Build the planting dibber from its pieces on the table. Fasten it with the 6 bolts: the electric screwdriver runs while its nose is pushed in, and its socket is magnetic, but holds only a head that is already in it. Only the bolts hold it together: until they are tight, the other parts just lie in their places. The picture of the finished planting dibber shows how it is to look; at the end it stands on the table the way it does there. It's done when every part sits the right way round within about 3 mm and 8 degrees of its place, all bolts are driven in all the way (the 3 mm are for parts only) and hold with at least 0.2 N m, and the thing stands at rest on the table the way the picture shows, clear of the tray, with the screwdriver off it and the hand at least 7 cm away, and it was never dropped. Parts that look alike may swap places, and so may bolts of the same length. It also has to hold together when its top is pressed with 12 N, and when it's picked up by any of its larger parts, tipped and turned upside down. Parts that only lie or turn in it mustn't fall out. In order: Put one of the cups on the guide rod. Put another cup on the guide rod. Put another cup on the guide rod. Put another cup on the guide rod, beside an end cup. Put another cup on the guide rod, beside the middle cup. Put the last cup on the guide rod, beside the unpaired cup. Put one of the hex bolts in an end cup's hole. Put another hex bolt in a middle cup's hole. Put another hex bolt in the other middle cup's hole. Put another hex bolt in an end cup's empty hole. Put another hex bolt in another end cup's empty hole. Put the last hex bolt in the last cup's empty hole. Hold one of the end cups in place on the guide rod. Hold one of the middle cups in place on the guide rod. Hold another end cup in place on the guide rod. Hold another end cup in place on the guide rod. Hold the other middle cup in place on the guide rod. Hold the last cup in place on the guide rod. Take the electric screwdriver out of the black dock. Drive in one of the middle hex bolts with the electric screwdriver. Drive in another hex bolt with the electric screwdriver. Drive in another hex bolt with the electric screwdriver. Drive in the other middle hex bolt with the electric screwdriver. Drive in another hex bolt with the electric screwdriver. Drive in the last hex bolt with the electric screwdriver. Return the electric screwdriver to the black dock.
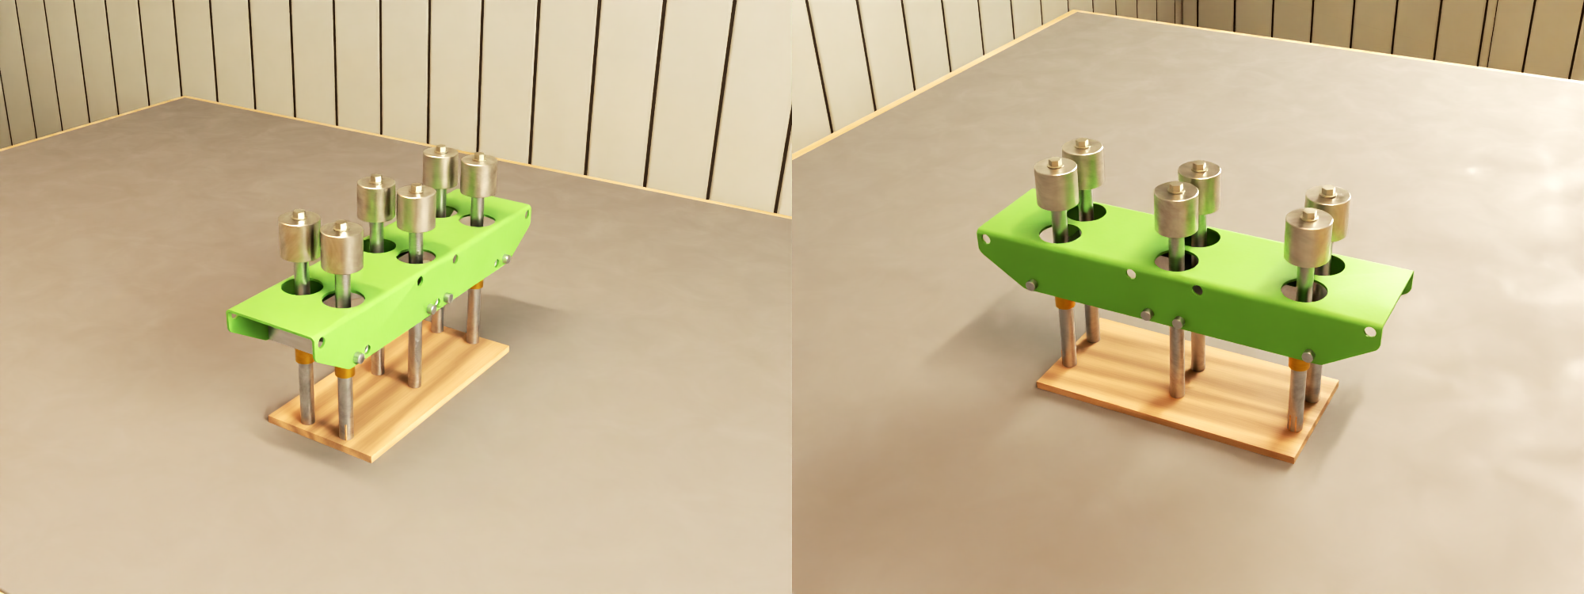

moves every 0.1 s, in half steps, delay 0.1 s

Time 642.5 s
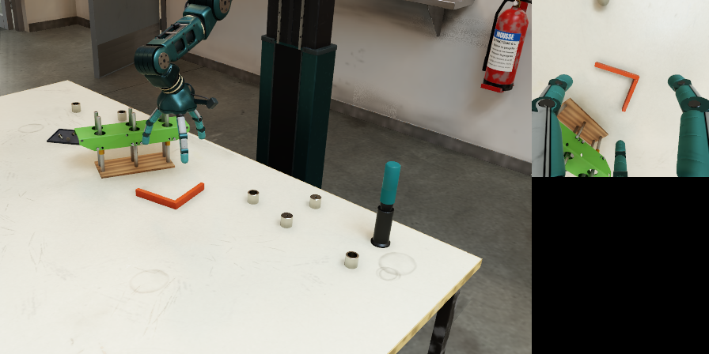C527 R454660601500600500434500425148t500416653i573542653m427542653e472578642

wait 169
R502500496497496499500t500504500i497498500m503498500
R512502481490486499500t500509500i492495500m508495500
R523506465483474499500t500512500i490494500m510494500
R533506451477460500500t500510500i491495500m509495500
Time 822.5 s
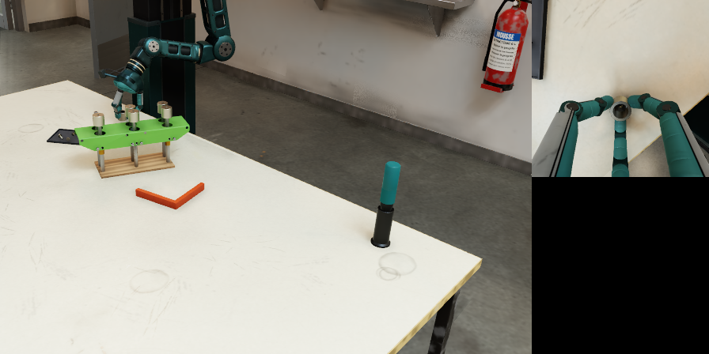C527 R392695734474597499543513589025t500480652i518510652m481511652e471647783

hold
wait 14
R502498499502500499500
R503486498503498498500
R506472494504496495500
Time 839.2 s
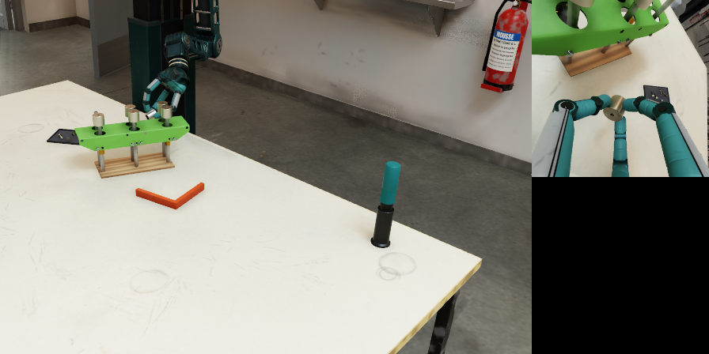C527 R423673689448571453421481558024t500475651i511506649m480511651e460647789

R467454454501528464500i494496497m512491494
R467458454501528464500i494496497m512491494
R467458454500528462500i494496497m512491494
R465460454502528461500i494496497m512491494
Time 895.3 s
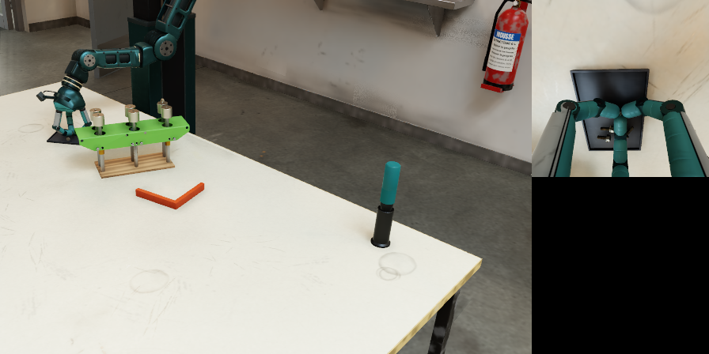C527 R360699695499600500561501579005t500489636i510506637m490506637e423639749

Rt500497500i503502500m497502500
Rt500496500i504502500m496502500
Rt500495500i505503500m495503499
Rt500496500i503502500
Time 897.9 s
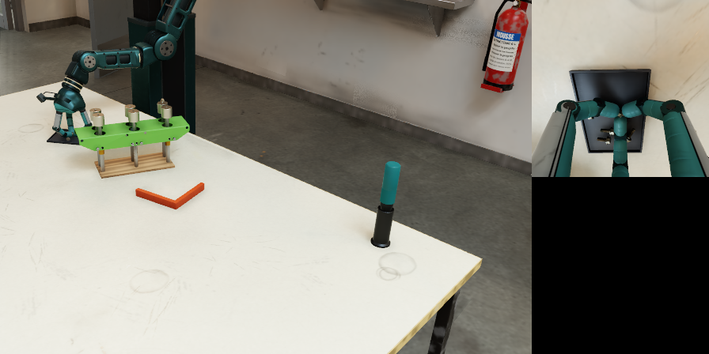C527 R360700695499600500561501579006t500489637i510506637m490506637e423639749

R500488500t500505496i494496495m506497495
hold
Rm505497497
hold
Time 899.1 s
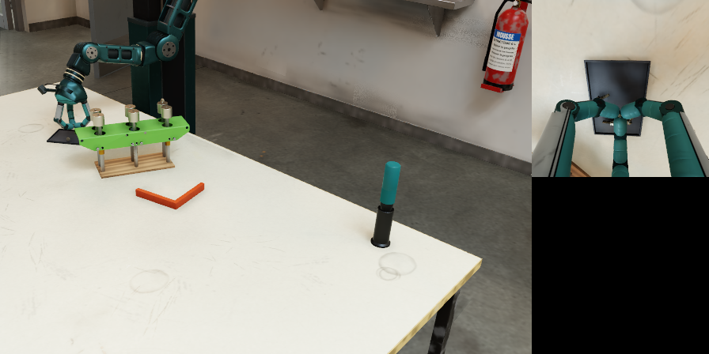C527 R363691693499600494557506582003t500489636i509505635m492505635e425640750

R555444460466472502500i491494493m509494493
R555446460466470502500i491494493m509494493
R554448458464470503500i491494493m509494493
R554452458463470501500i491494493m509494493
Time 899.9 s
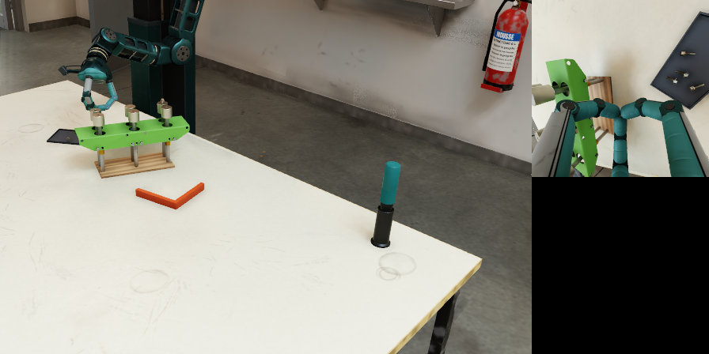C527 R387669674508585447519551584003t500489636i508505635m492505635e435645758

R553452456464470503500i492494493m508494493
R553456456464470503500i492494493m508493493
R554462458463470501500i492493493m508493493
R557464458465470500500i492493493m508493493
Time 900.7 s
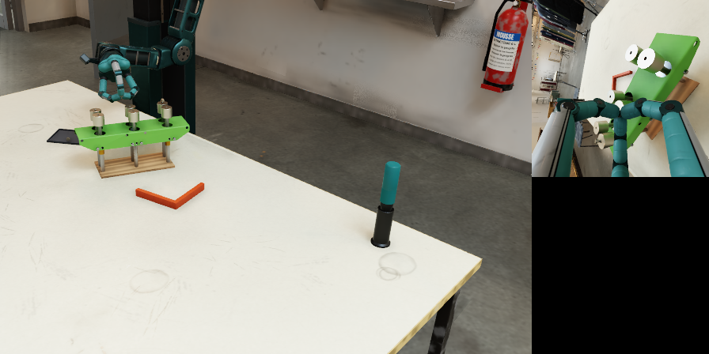C527 R411650654535550421486586549003t500489636i508505635m492505635e435644755

R530492477479482501500i492493493m508493493
R518504487487490498500i492493493m508493493
R506514494495496499500i492493493m508493493
R502514499i492493493m508493493
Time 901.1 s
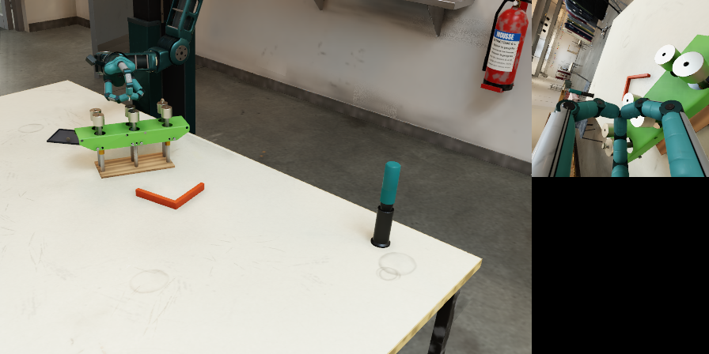C527 R416649650543540419481592535003t500489636i508505635m492505635e433643751

Ri492493493m508493493
Ri492493493m508493493
Ri492493494m508493493
Ri492493494m508493493
Ri493493493m508493493
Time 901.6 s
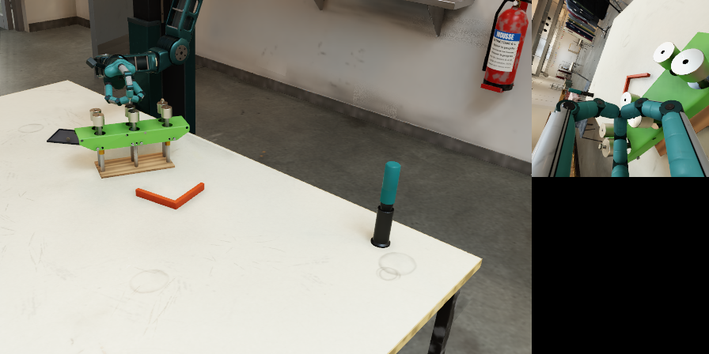C527 R416650650543540419481592535003t500489636i508505635m492505635e433643751

Ri493493493m508493493
Ri493493493m507492493
Ri493493493m507492493
Rt500509493i493493493m507492493
Ri493493493m507492493
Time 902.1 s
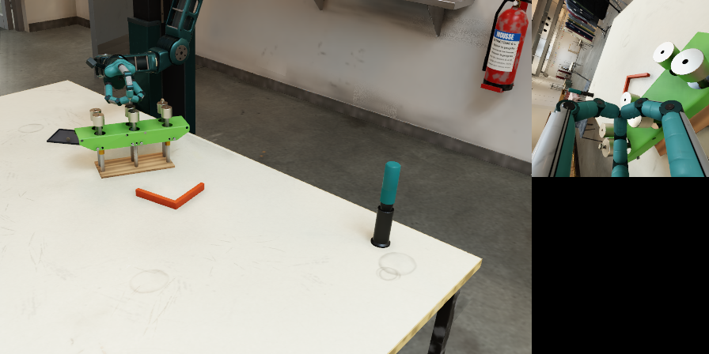C527 R416650650543540419481592535003t500489636i508505635m492505635e433643751

Ri493493493m507492493
Rt500508494i493492494m507492493
Ri493492494m507492493
Ri493492494m507492493
R500504500501500502500i493492493m507492493
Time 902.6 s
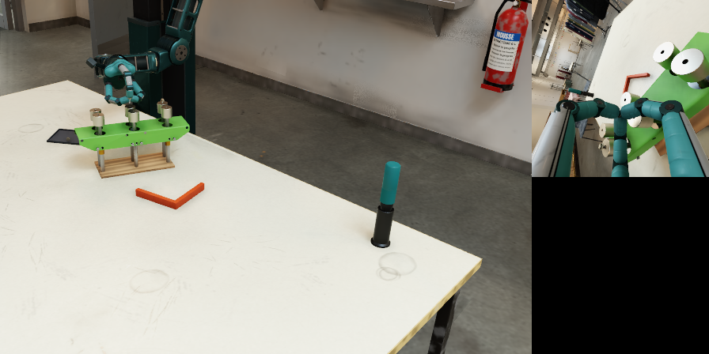C527 R416650650543540419481592535003t500489635i508505635m492505635e433643751

R500508500t500509493i493492493m507492493
R500510500503498501500i493492493m507492493
R500508500t500509494i493492494m507492494
R500506500500500500500t500508494i493492494m507492493
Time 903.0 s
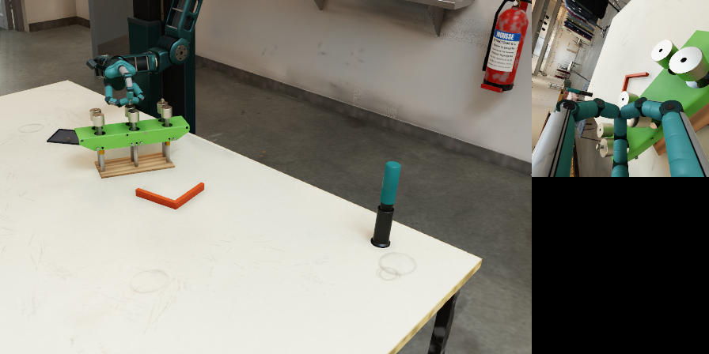C527 R416652650544541420480591536003t500489635i508505635m492505635e433642751

R502504499i493492494m507492493
R502502496i493492494m507492494
R502502496i493492494m507492494
R502502496i494492494m507492494
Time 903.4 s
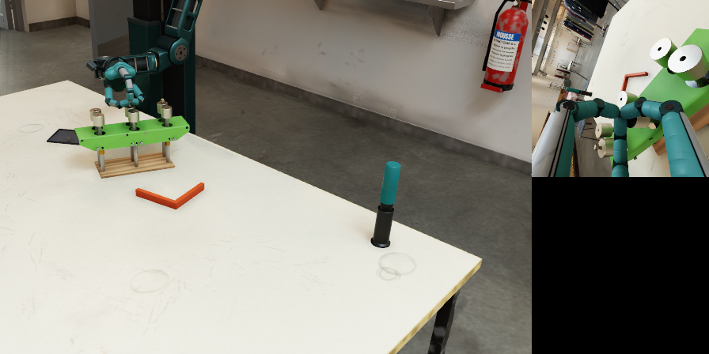C527 R417653650544541420480591536003t500489635i508505635m492505635e433642750

R501502497499500498500t500509493i494492494m507492493
R500500500493500497500i494492494m507492493
R501500502487500494500i494492493m507492493
R499500503485500490500i494492494m507492494
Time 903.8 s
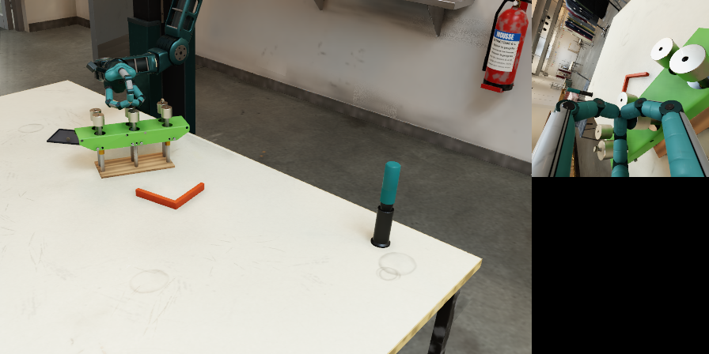C527 R417653649544539419481592534003t500489635i508505635m492505635e433642750

R499502503485500490500t500509494i494492494m506492494
R499502503483500492500i494492494m506492493
R499502503484500493500i494492494m506492493
R498502504487500494500i494492494m506492494
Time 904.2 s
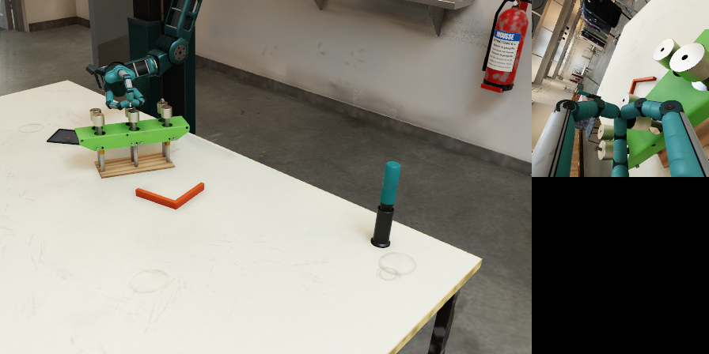C527 R417653650546526415488596523003t500489635i508505635m492505635e432642750

R499502503491500494500i494492494m506492494
R499502503495500496500i494492494m506492494
Ri494492494m506492494
Ri494492494m506492494
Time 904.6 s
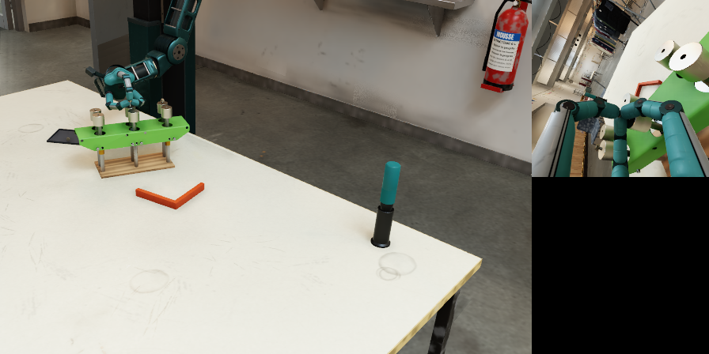C527 R416652650547518414492598516003t500489635i508505635m492505635e431642749

Ri494492494m506492493
Ri494492494m506492494
Ri494492494m506492494
Ri494492494m506492494
Ri494492494m506492493
Ri494492494m506492493
Ri494492494m506492493
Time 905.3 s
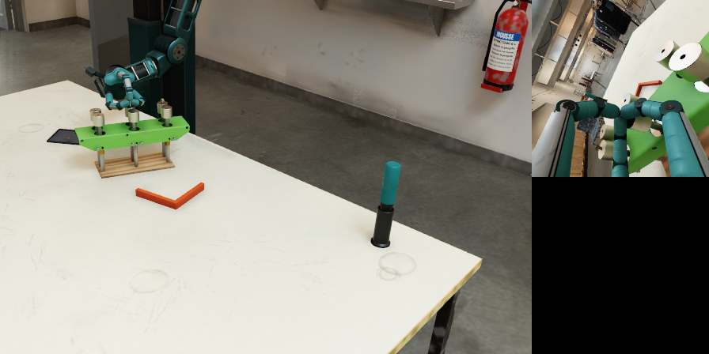C527 R416652650547518414492598516003t500489635i508505635m492505635e431642749

Ri494492495m506492494
Ri494492495m506492494
Ri494492494m506492493
Ri494492494m506491494
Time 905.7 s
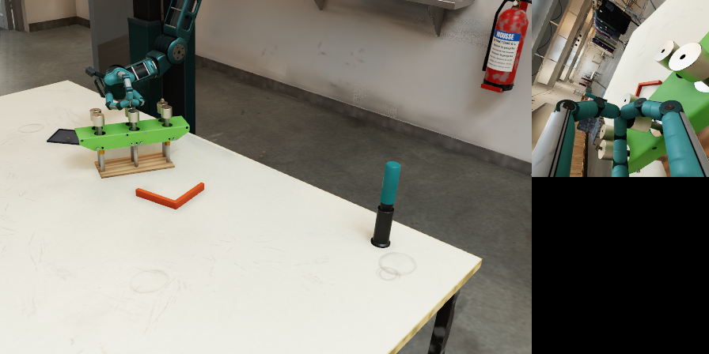C527 R416652650547518413492598516003t500489635i508505635m492505635e431642749

Ri494492494m506491494
Ri494492494m506491494
Ri494492494m506491493
Ri495492494m506491493
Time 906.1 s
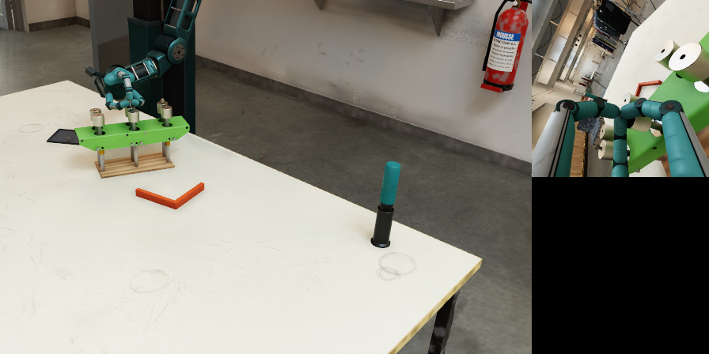C527 R416652650547518414492598516003t500489635i508505635m492505635e431642749

Ri495492494m506491493
Rt500507495i497493496m503493496
Rt500505496i498495497m502495497
Rt500504497i499496498m501496498
Ri499497499m501497499
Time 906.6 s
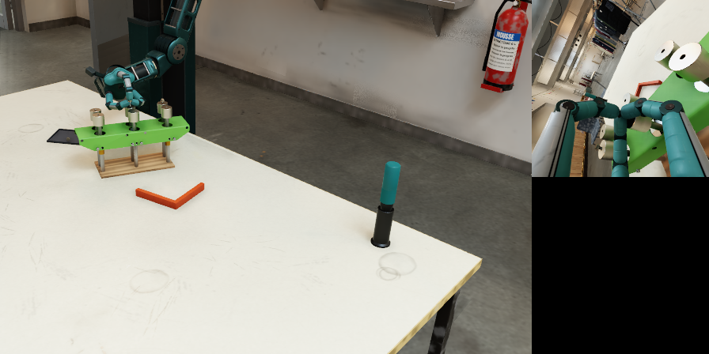C527 R416652650547518414492598516004t500489635i509505635m491505635e431642749

Rt500503498i500497499m500497499
Ri500498499m500498499
Ri500498499m500498499
Rt500502498i500498499m500498499
Rt500501499i500499500m500499500
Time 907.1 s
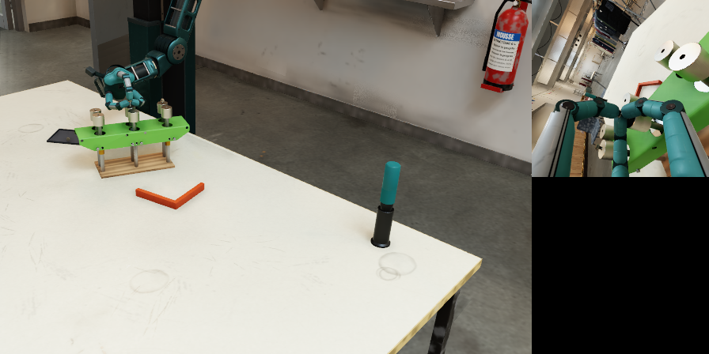C527 R416652650547518414492598516005t500489636i509505636m491505635e431642749

Rt500501500
Rt500499500i501500500m499500500
Rt500499500i502501500m498501500
Rt500498499i502501500m498501500
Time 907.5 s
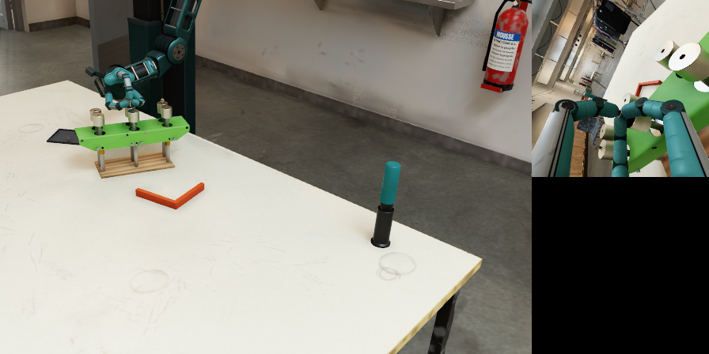C527 R416652650547518414492598516007t500487636i510506636m490506636e431642749

Ri502501500m498501500
Ri502501500m498501500
hold
Rt500498501i503502501m497502501
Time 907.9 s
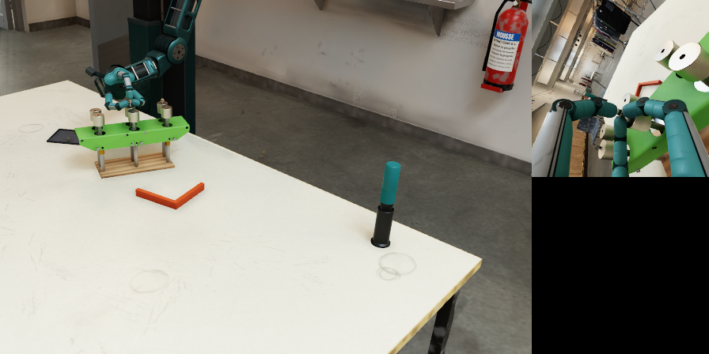C527 R416652650547518414492598516010t500486635i511507635m489506635e431642749

Rt500498500i503502501m496502501
Rt500497500i505503501m494503501
R502500499t500497500i505503501m494503501
R500498500i506503501m494503501
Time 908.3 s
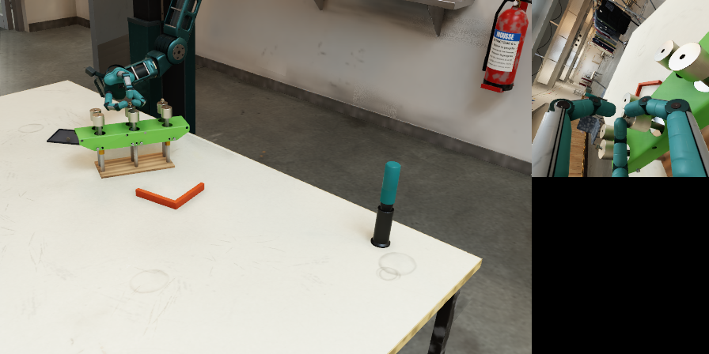C527 R416652650547518414492598516017t500483635i514508636m485508635e431642749

R501496502t500498501i505503501m495503502
R499494503
R498490501i500500501m500500501
R498490501i498499500m502499500
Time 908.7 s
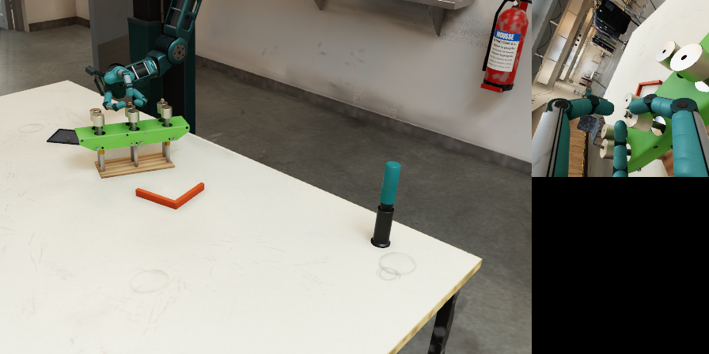C527 R416651651547518414491598516026t500481636i520511637m480511637e432642750

Ri497498500m503498499
hold
hold
hold
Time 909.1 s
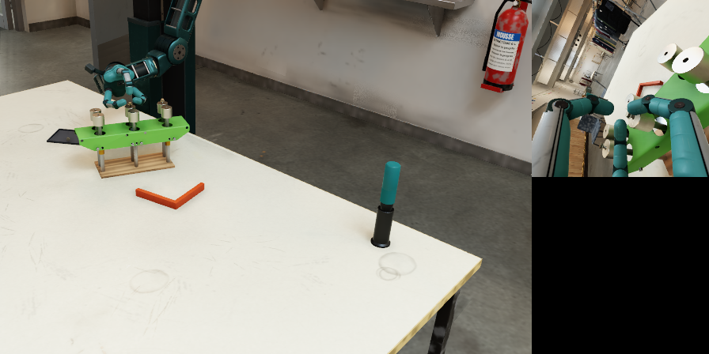C527 R416650651547518414492598516022t500481637i517510637m483510637e432642750

hold
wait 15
R496494505501500502500t500501499i498499499m502499499
R489482513505500504500i497498498m503498498
R475488529515498510500t500501500i499500500m501500500
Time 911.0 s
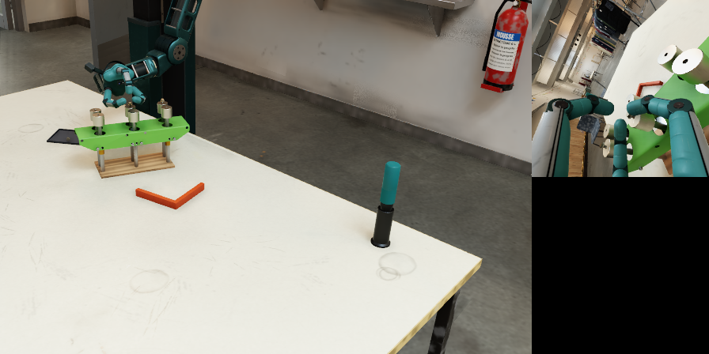C527 R416650651547519414491598517021t500481636i516509636m484509636e432642750

R458510547530498519500
R447532558542498523500t500500501
R440544562547496527500
R441552564548496529500
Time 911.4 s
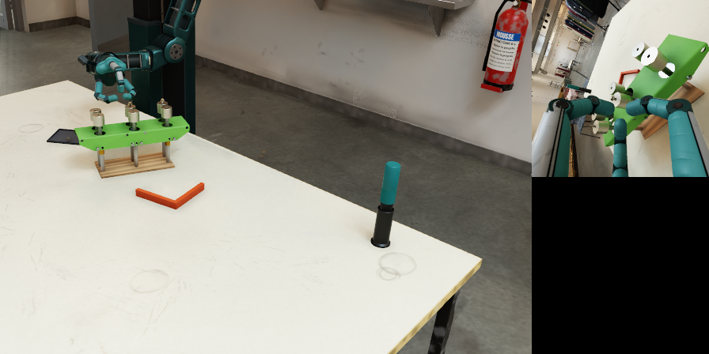C527 R406654662543545422477589539019t500482637i515509636m484509636e430642754

R442556563548496529500
R444556562548496529500
R443558560548496529500
R443560556547498527500
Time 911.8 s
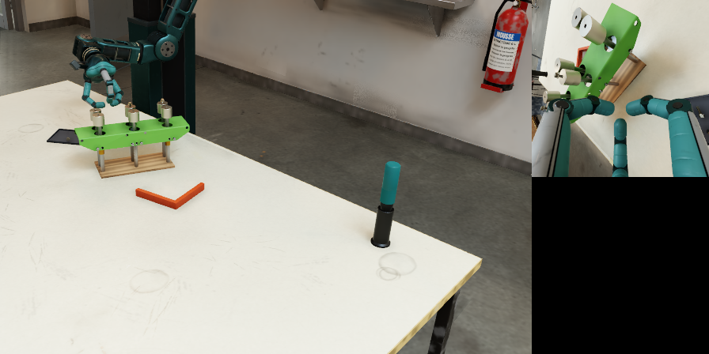C527 R393666676532577445459564565020t500482637i515509637m484509636e424640754

R444562555547498527500
R444562555547496527500
R447564556545496529500
R453560550542498526500
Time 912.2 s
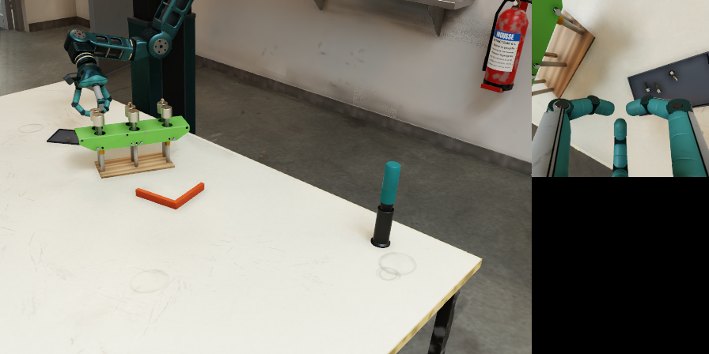C527 R381681689516596475448529580020t500482637i515509637m484509636e419638752

R462554542534498521500
R472542531524498516500
R482534520516498511500
R490522511509500506500
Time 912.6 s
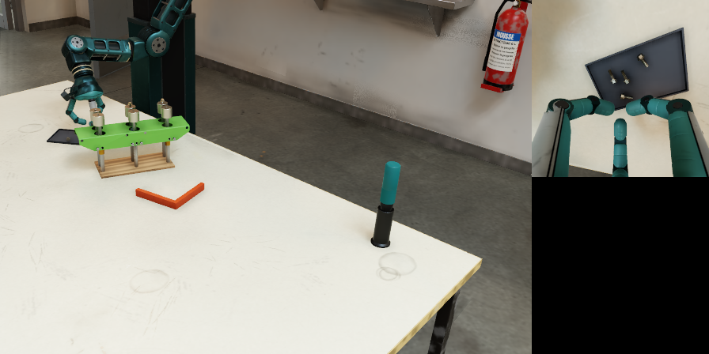C527 R373692698502600497444503583020t500482637i515509637m484509636e417636750

R498508504504500502500
hold
hold
R500500500
hold
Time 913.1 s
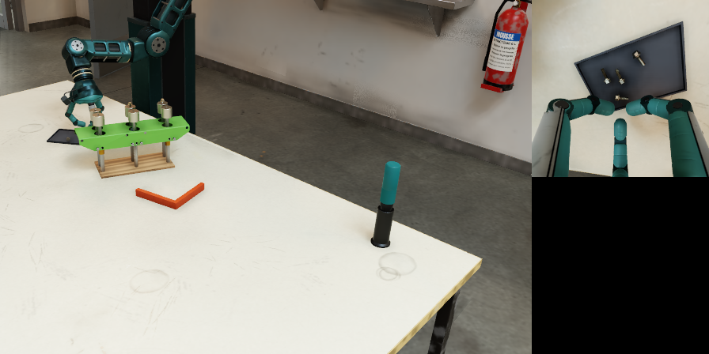C527 R372694699500600500444500583020t500482637i515509637m484509636e417636749

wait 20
R499500498500498500500
R499502494500494500500
R499504491500492500500
R499504491500492500500
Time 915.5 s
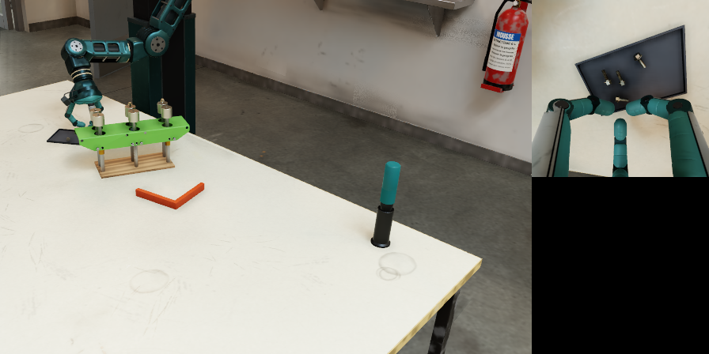C527 R372694698500600500442500581020t500482637i515509637m484509636e417636749

R499504494500492500500
R499506494500492500500
R500506496498492501500
R500506496498492501500
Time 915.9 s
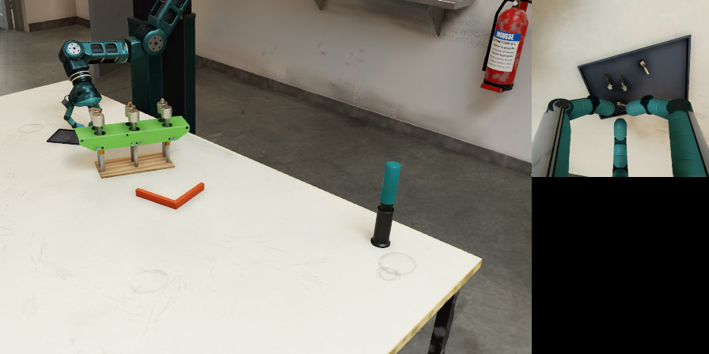C527 R372695697500600500437500578020t500482637i515509637m484509636e415634747

R501508497500492500500
R499508498500494500500
R500514500500496500500
R500518500
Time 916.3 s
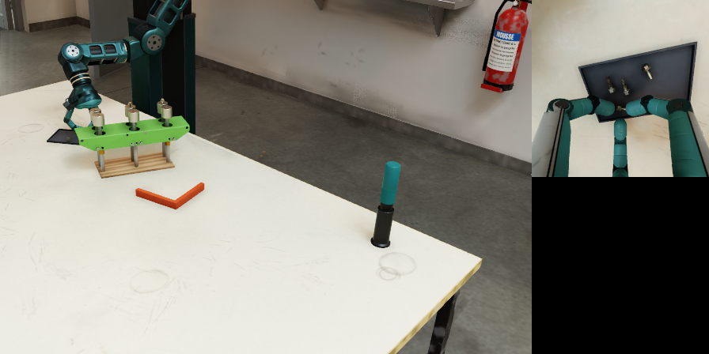C527 R372697696500600500433500574020t500482637i515509637m484509636e414633746

R502514499
hold
R500502500
Rt500501500i499499500m501500500
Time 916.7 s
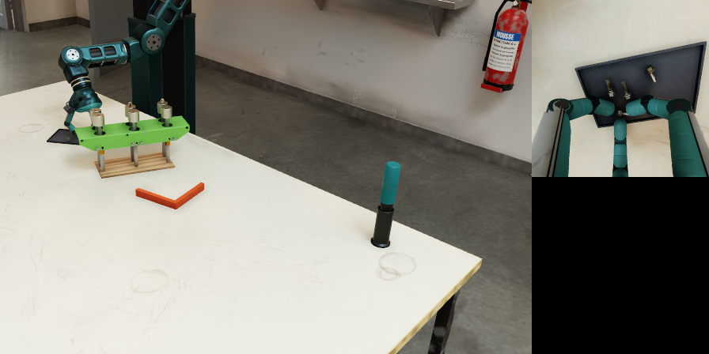C527 R372699696500600500433500574020t500482637i515509637m484509636e414633746

Rt500505500i496497500m504498500
hold
Rt500505500i496497500m504498500
Rt500505500i495497500m504498500
Rt500505500m504498500
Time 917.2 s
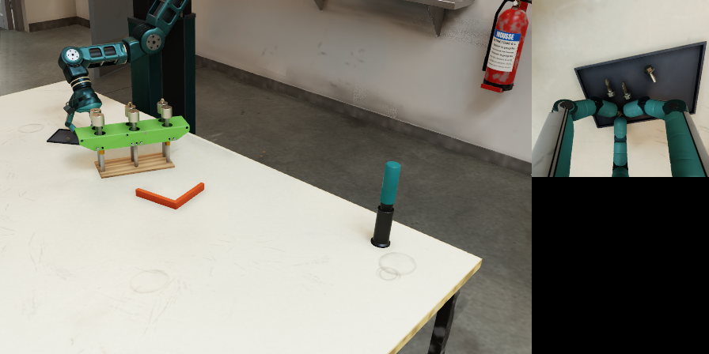C527 R372699696500600500433500574011t500487637i512507637m488507636e414633746

Rt500505500i495497500m504498500
Rt500501499i498499498m501499499
Rt500502497i495497496m504498497
Rt500504495i493496493m506496494
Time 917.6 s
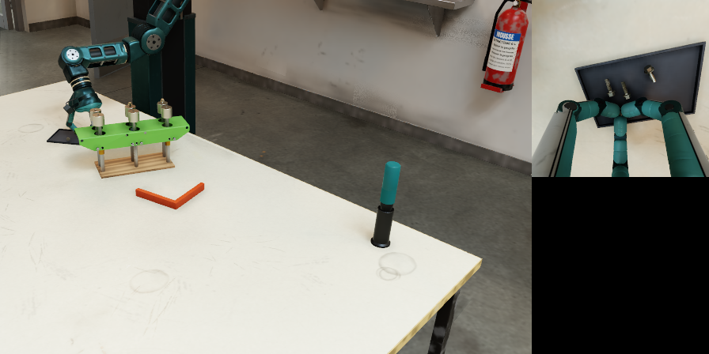C527 R372699696500600500433500574005t500490638i509505638m490506637e414633746

hold
R502498499500508500500
R504498495500522500500
R508498493500530500500
